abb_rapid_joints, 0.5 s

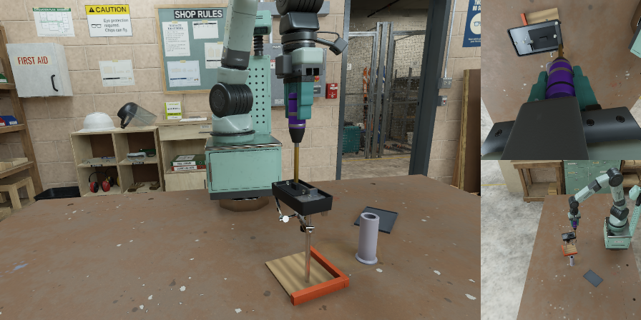R joints -38 12 -22 113 6 56 86, 376 93 353, -2 0 -100, -96 -28 2, 36. Camera 917 -73 391, -97 7 -24, 8 100 -4
MoveAbsJ [-37.5,12.4,-22.4,113.3,5.9,55.9,85.7], vmax, fine, tool0;
g_MoveTo 36.4;

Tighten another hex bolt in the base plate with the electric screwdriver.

MoveAbsJ [-37.8,11.6,-22.1,112.6,5.0,57.0,85.1], vmax, fine, tool0;
g_MoveTo 26.4;
